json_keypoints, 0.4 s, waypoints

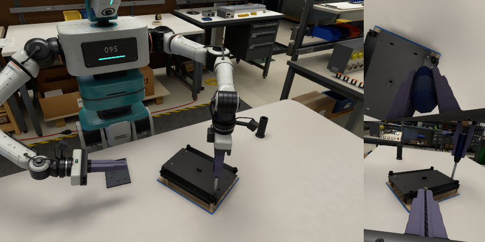R 431 -65 150, 16 97 -21, 99 -17 0, 2. L 607 215 178, 1 0 -100, 86 -50 0, 29. Base. Camera 1091 -165 782, -74 37 -57, 43 90 2
{"right": {"points": [412.0, -180.5, 174.2, 420.7, -62.9, 149.6, 441.9, -66.5, 149.5]}, "left": {"points": [606.0, 214.6, 297.6, 627.8, 202.5, 177.7, 585.7, 226.9, 177.5]}, "base": [0.0, 0.0, 0.000]}

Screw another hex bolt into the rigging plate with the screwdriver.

{"right": {"points": [418.6, -180.3, 172.4, 428.3, -61.5, 154.8, 448.0, -64.8, 154.8]}, "left": {"points": [606.2, 215.7, 290.4, 614.8, 210.5, 170.4, 597.5, 220.5, 170.4]}, "base": [0.1, 0.0, 0.000]}
